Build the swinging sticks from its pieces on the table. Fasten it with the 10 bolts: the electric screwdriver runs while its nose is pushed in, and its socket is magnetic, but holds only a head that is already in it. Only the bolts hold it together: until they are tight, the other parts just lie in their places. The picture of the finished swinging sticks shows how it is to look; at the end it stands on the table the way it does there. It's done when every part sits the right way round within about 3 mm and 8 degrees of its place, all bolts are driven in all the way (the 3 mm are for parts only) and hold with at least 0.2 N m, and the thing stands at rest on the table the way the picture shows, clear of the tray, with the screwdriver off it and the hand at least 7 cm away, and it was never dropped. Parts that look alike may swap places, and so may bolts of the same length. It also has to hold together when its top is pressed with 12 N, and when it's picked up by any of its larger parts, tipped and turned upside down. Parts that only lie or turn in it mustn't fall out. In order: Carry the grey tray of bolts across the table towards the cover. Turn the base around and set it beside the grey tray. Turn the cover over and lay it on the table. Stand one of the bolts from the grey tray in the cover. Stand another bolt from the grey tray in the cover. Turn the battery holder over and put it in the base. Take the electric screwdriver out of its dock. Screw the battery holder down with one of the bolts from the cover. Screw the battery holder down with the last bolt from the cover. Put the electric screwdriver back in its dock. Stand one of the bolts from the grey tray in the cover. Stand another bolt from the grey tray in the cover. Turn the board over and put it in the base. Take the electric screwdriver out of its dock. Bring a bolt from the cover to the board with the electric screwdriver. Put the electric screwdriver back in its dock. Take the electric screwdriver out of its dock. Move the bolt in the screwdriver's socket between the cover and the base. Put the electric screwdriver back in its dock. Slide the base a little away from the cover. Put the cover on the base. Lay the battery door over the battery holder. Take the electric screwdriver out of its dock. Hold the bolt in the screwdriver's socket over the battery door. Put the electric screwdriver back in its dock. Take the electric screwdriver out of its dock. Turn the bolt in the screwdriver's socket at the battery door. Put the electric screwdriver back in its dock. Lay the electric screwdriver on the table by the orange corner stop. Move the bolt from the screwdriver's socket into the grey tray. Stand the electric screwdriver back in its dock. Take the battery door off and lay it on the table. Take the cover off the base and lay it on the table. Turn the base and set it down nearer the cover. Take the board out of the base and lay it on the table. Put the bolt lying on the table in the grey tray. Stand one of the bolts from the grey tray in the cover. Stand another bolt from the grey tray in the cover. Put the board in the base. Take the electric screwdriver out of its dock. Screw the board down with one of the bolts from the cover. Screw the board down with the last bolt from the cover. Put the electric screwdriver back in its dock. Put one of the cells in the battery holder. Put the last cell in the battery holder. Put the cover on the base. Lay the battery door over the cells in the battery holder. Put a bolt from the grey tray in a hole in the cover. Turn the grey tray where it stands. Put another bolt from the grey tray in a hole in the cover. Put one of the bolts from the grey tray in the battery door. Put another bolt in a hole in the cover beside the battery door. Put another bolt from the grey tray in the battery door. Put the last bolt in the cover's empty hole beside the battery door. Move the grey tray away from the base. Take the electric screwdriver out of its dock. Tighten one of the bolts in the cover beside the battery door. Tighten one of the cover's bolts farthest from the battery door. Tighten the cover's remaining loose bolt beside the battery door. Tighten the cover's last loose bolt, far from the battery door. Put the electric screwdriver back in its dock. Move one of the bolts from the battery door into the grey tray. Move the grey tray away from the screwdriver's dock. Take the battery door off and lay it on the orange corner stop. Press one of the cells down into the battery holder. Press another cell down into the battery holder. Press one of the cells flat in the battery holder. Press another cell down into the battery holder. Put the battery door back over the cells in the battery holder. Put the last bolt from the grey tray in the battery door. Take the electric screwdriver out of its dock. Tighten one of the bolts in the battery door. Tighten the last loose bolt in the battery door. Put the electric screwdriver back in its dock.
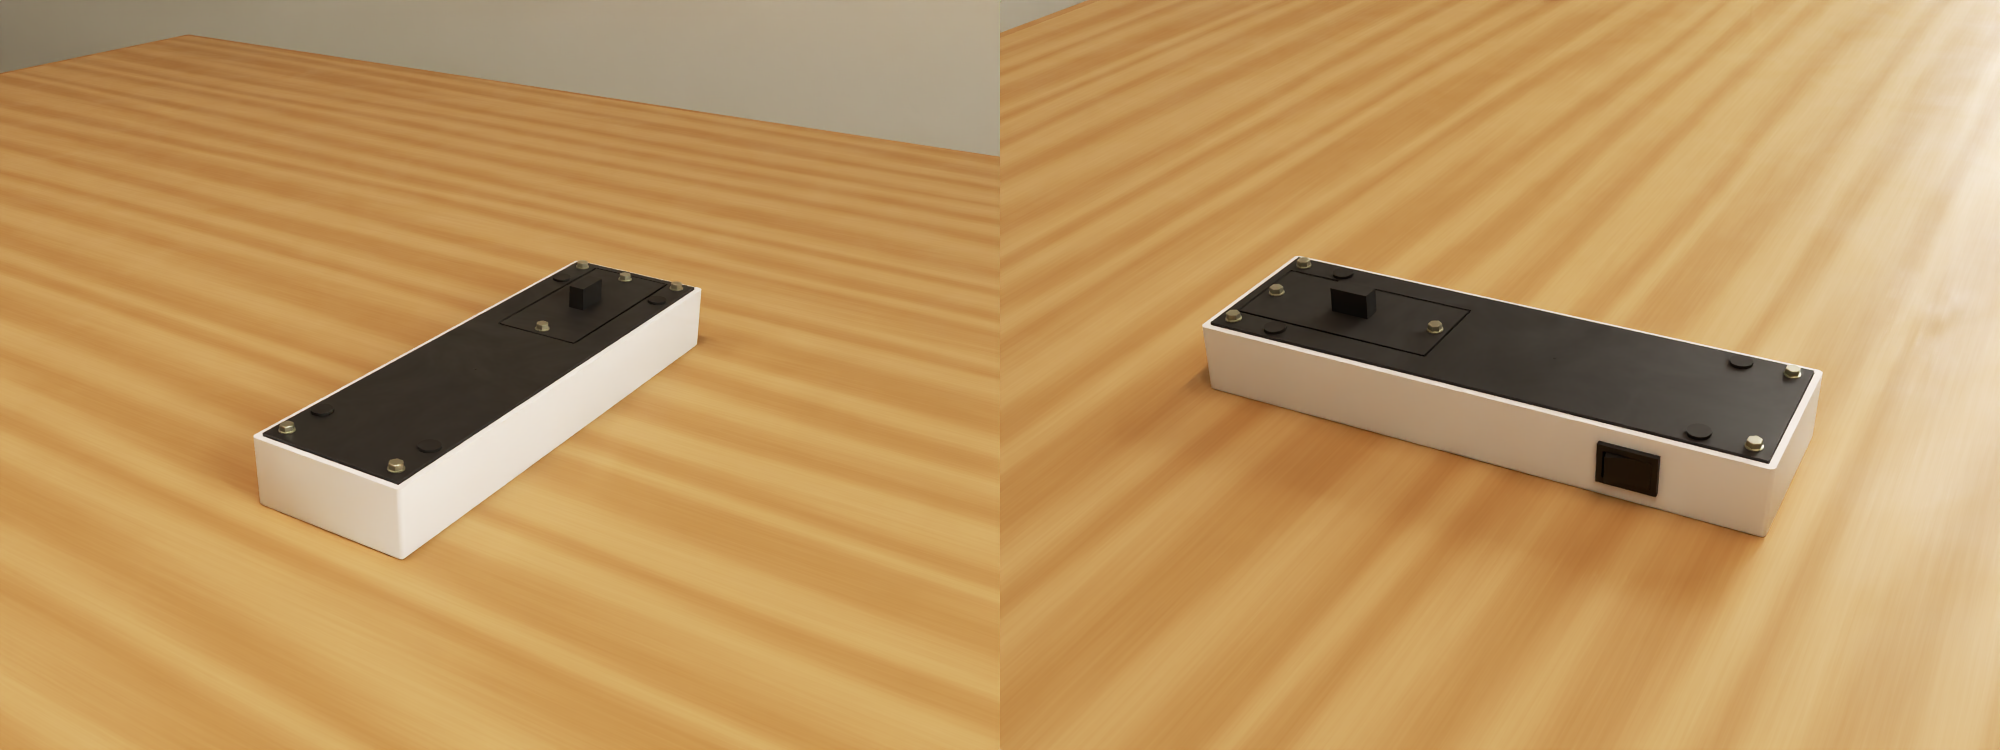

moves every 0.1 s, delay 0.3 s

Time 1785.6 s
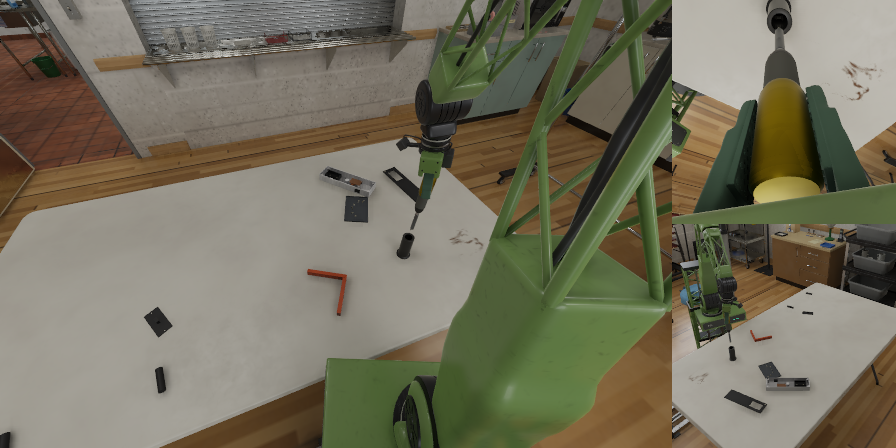C548 R561616383514599495537499593034e551467309 E502548

hold
hold
hold
hold
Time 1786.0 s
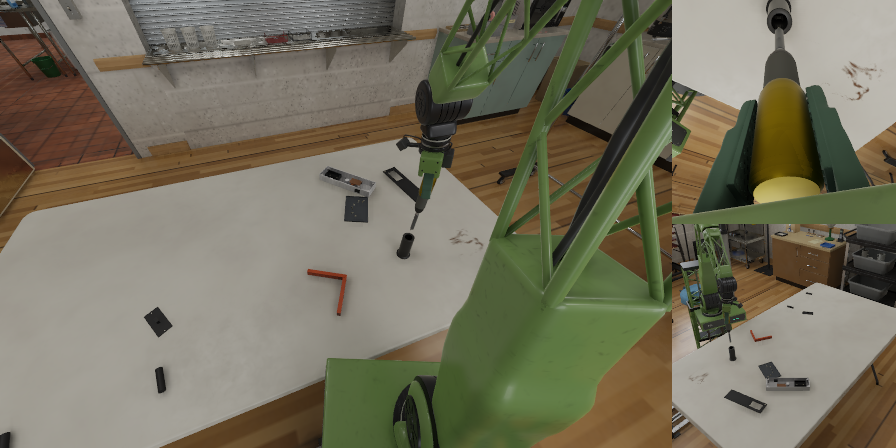C548 R561616383514599495537499593034e551467309 E502548

hold
hold
hold
hold
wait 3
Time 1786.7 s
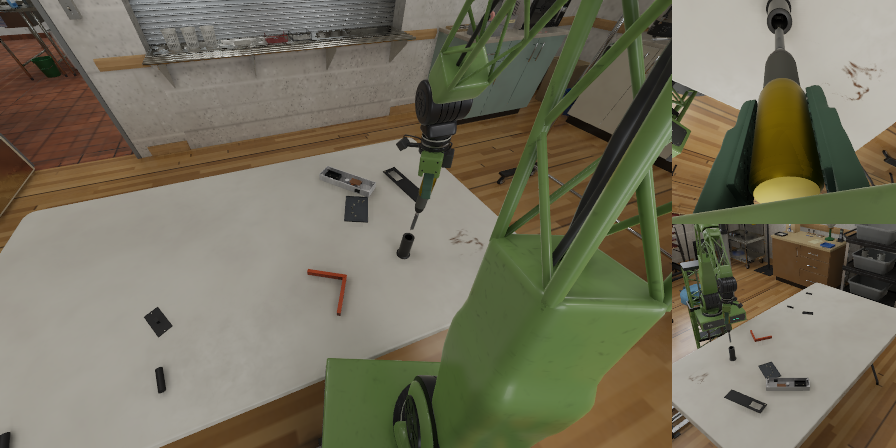C548 R561616383514599495537499593034e551467309 E502548

hold
hold
hold
hold
hold
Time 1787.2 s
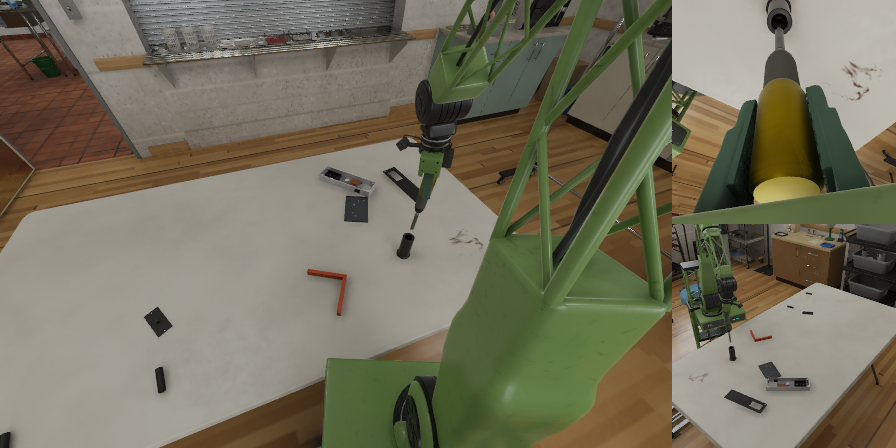C548 R561616383514599495537499593034e551467309 E502548

hold
hold
hold
hold
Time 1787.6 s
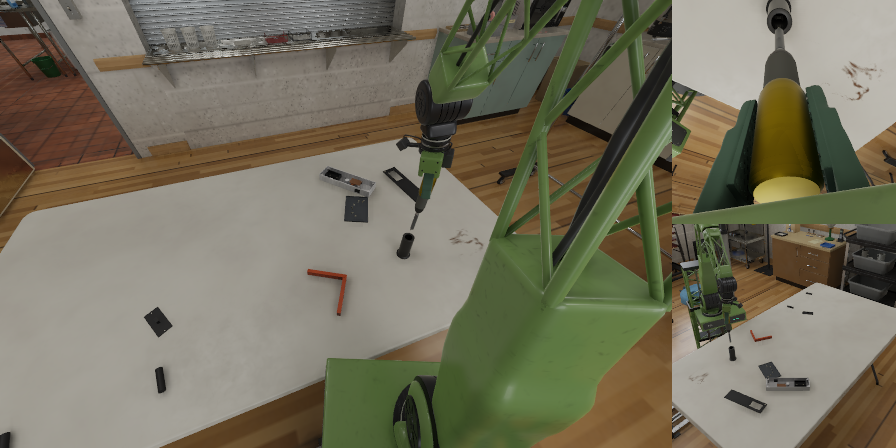C548 R561616383514599495537499593034e551467309 E502548

hold
hold
hold
hold
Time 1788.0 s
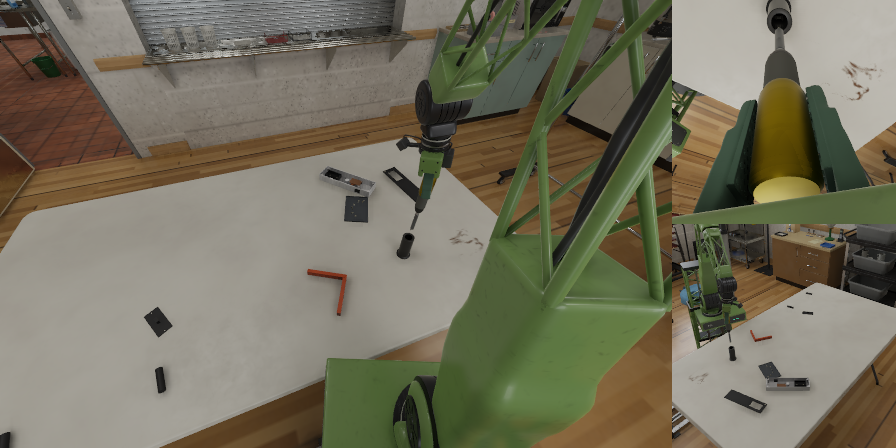C548 R561616383514599495537499593034e551467309 E502548

R499506501
R499516502
R500524502
R500528500
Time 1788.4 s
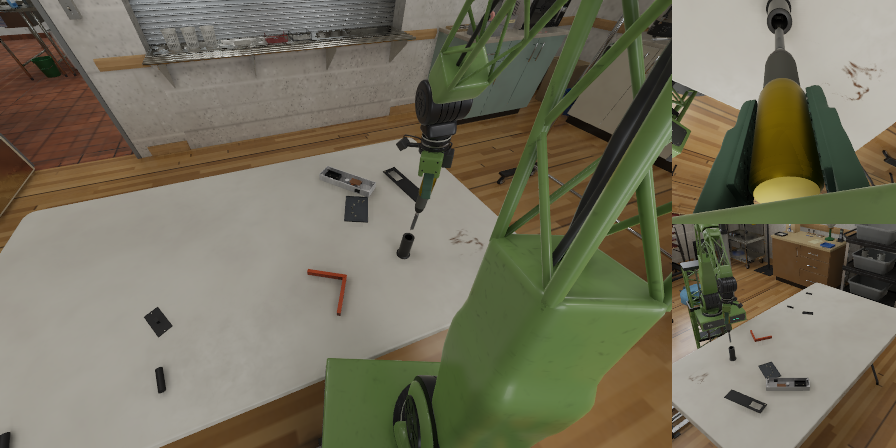C548 R561616384514599495537499593034e551467309 E502548

R500530500
R500530500
R501529500
R501527500
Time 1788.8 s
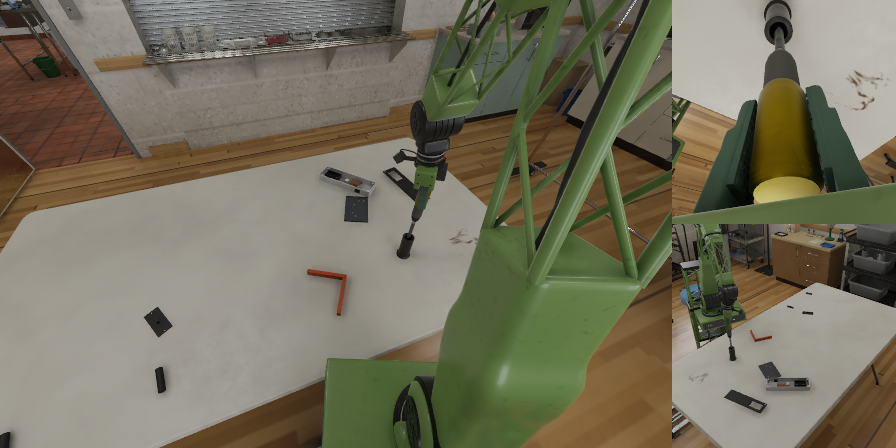C548 R561628384514599495537499593034e551470318 E502548

R500523500
R499516500
R499509500
R499504499
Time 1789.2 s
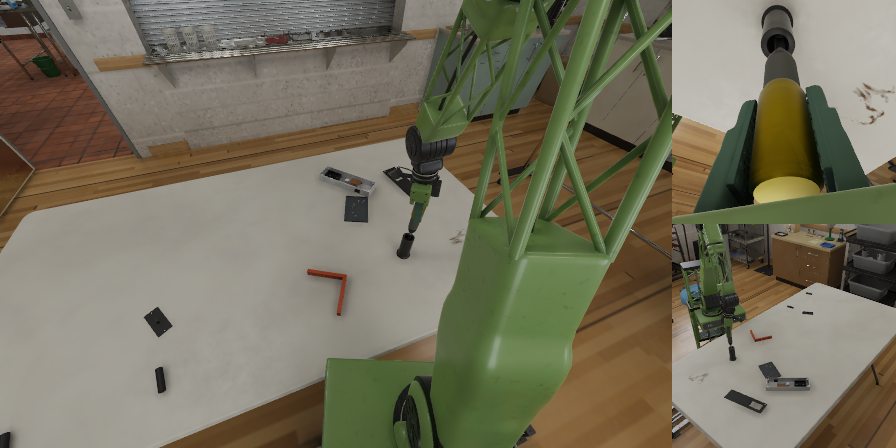C548 R562641384514599495537499593034e551475331 E502548

hold
hold
hold
hold
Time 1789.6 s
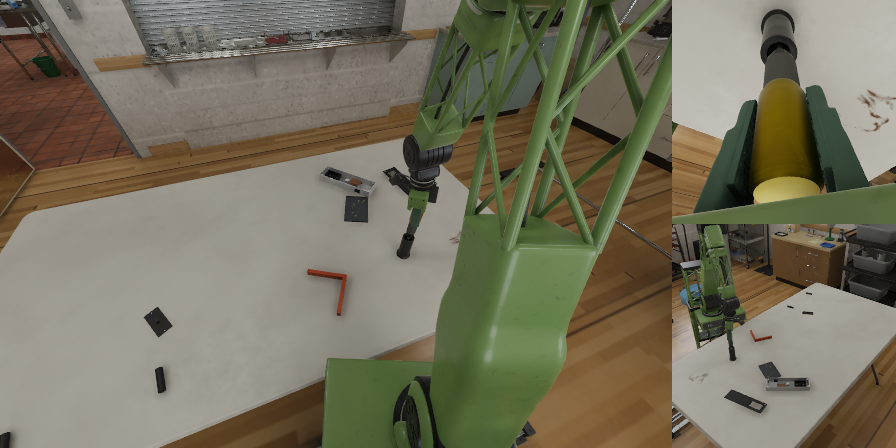C548 R561645384514599495537499593034e551478336 E502548

hold
hold
R500500500
R500502500
R500504500
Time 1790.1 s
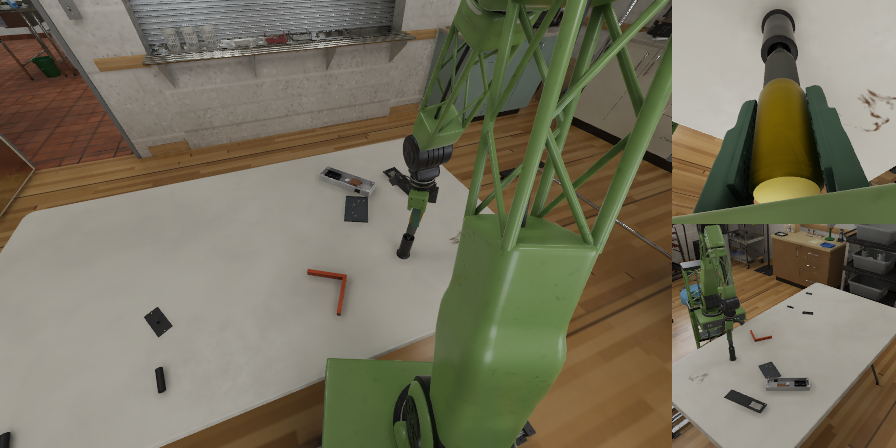C548 R561645384514599495537499593034e551478336 E502548

R500504500
R500504500
R500505499
R500505499
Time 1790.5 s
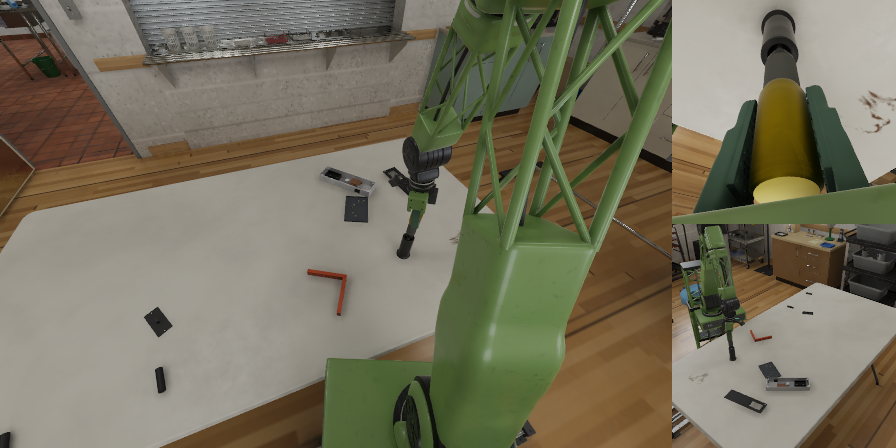C548 R561647384514599495537499593034e551478337 E502548

R500505500
R500505500
R500499500
hold
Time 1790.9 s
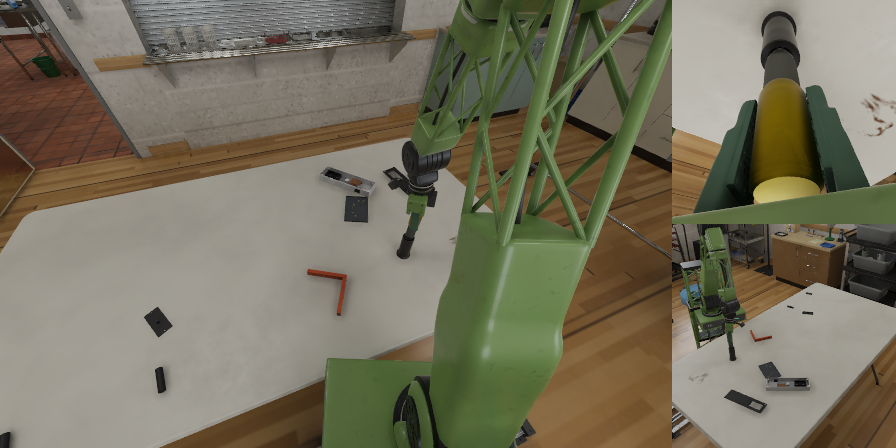C548 R561649384514599495537499593034e552480340 E502548

hold
hold
hold
hold
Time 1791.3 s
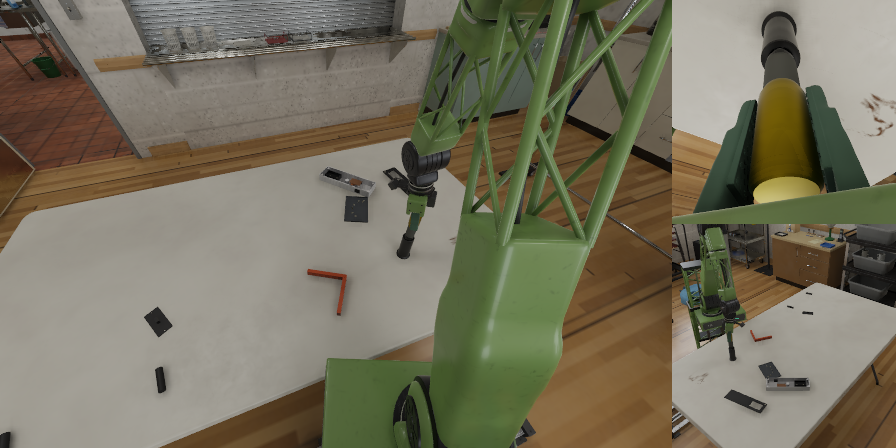C548 R561649384514599495537499593034e552480340 E502548

hold
hold
hold
R500500500500500500522
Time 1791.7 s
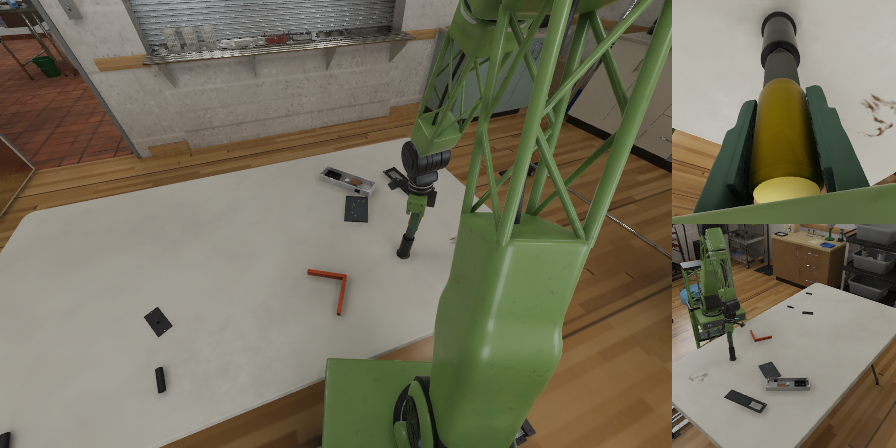C548 R561649384514599495537499593034e551480340 E502548

hold
hold
hold
hold
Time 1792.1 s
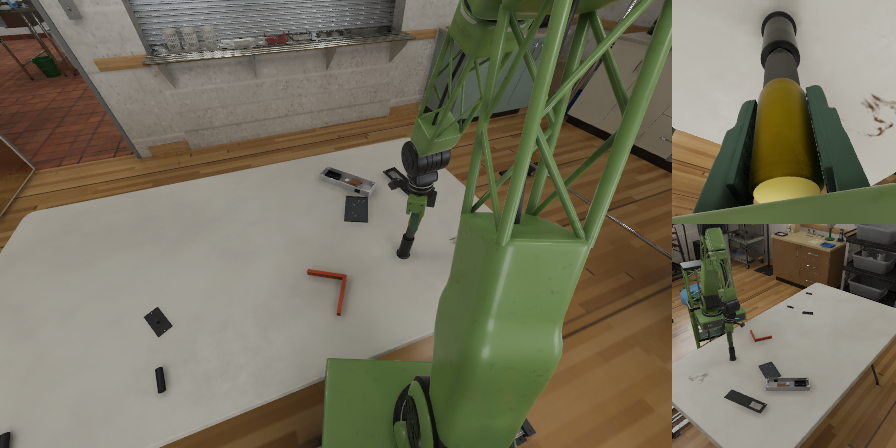C548 R561649384514599495537499593040e551480340 E502548

hold
R500493500
R501481500
R500469499
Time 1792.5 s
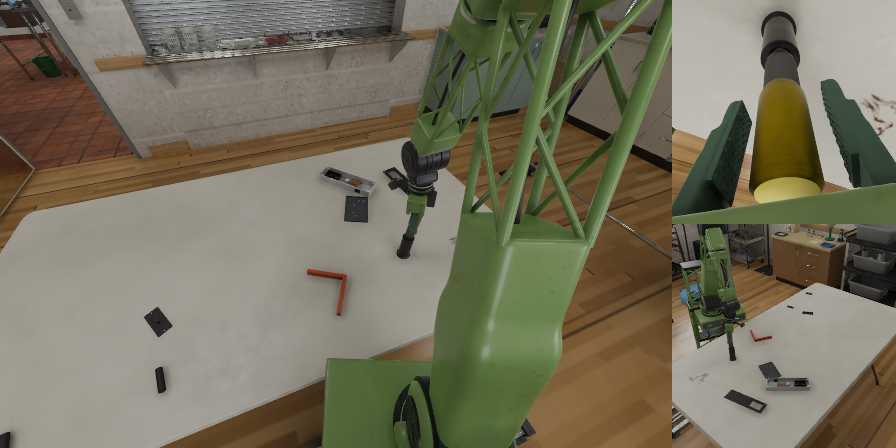C548 R561649384514599495537499593056e551480340 E502548

R499460500
R497460506
R495467517500501500500
R490480529500501501500
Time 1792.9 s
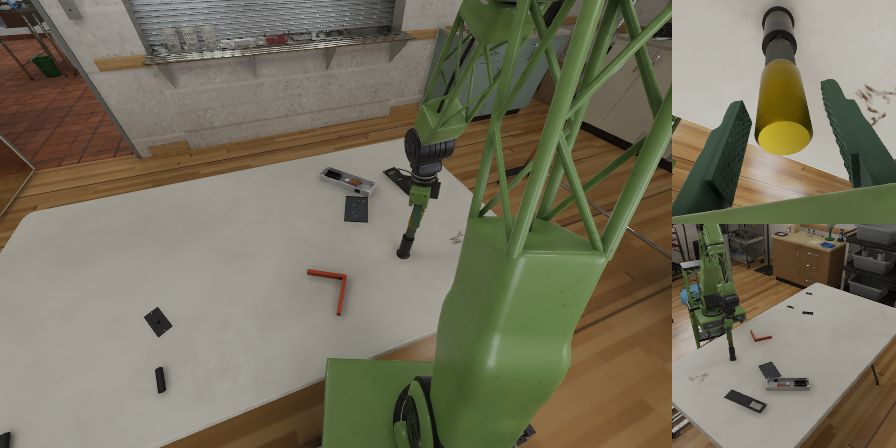C548 R561639384514599495537499593056e551476332 E502548

R485491536501502502500
R481501543501502502509
R479506547501502502500
R479511547501502502515
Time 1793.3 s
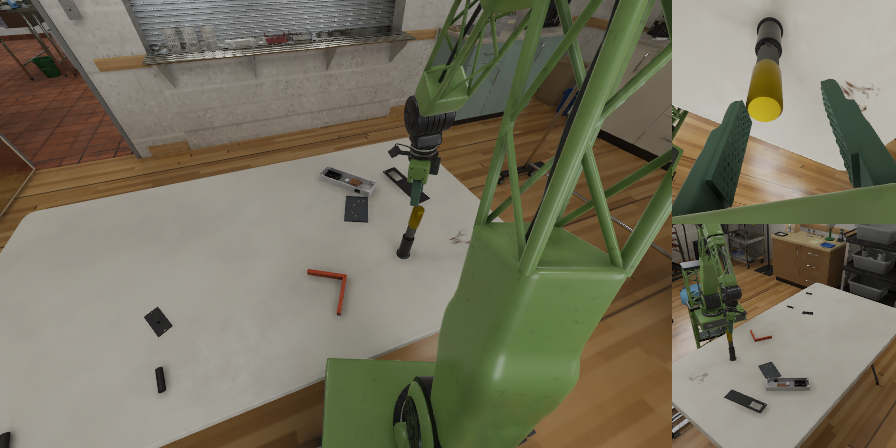C548 R557626393513599496538499592056e550472323 E502548

R479517545
R480521544501501501504
R482520544502502502500
R482519544502502502505
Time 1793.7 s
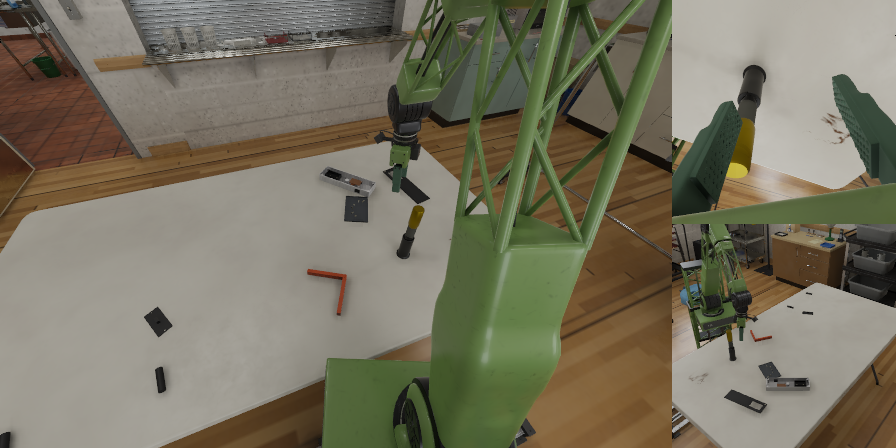C548 R548629413510599496541499591073e546478337 E502548

R480521545502502502500
R480521544501502502505
R481519542501502502500
R480520542502502502505
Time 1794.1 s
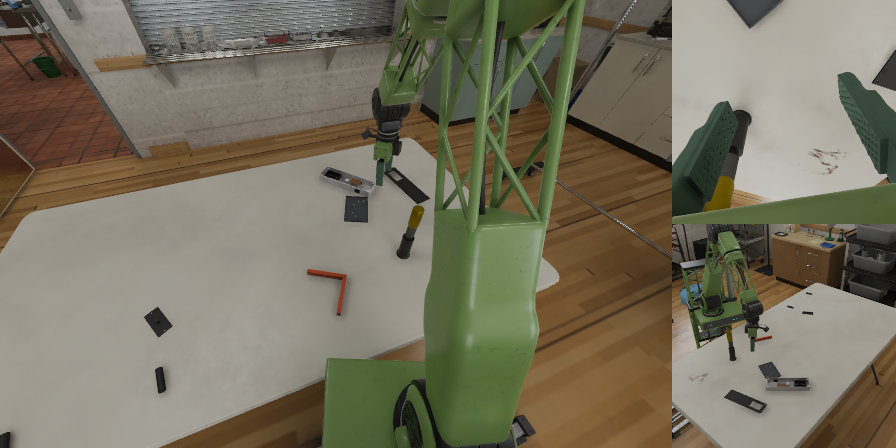C548 R540638433508600497543499590082e542488354 E502548

R480523543502502502500
R481525544501502502504
R482528543501501502500
R483528539502501502505
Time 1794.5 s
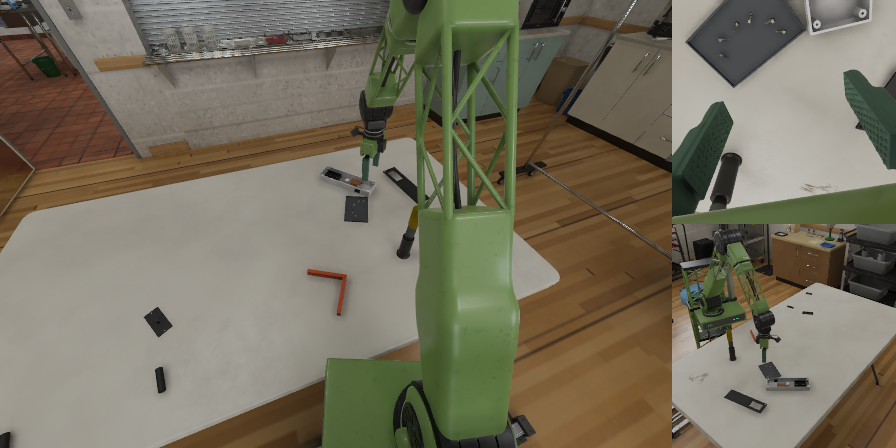C548 R530647452505600498546499589092e538500370 E502548

R484527535
R487522528501501501500
R491516520501501501500
R496509512
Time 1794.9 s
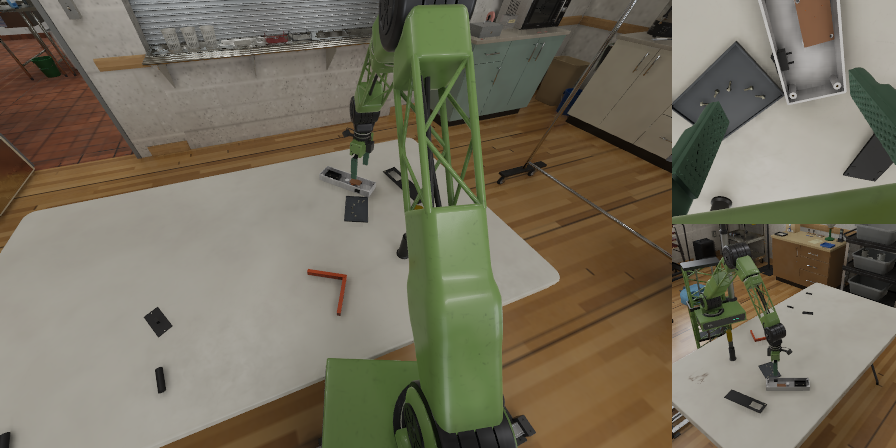C548 R522659470502600499548500588100e533515385 E502548

R499505506
R500502503
hold
hold
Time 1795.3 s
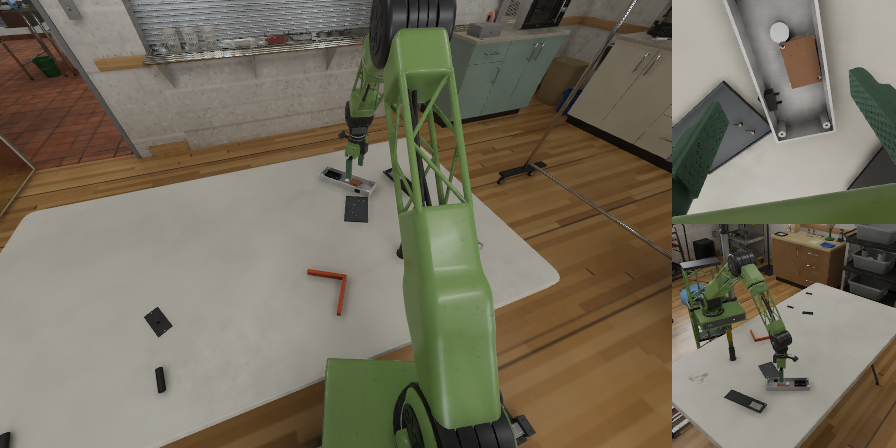C548 R519665478501600500549500587100e531524393 E502548

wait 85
R499501501
R494510504
R489521507
R486529509
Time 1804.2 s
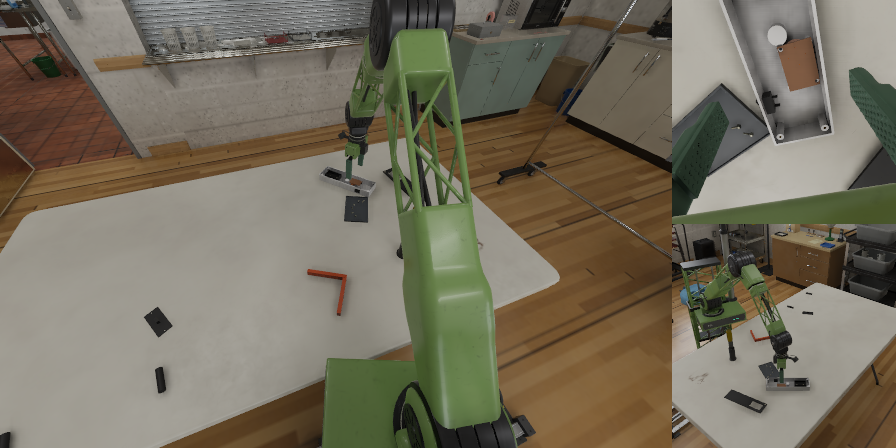C548 R519665479501600500549499587100e531524394 E502548

R485530509
R489525507
R495518504
R499512501
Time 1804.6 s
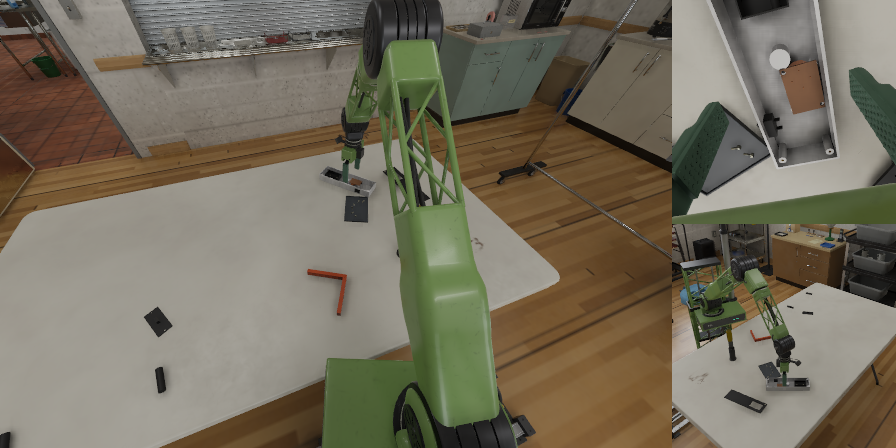C548 R515673481501600500549500587100e528530398 E502548

R500511500
R501508499
R502505499
hold
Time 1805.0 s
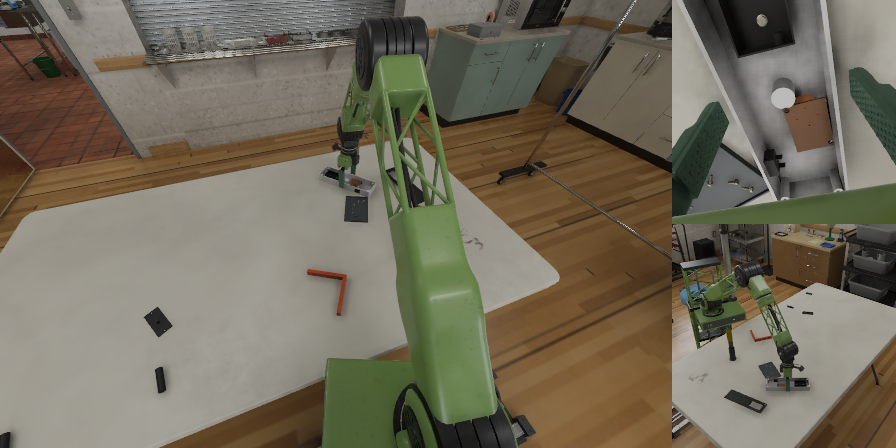C548 R512682483501600500549500587100e525537403 E502548

R500501500
R500501500500500500469
hold
R500500500
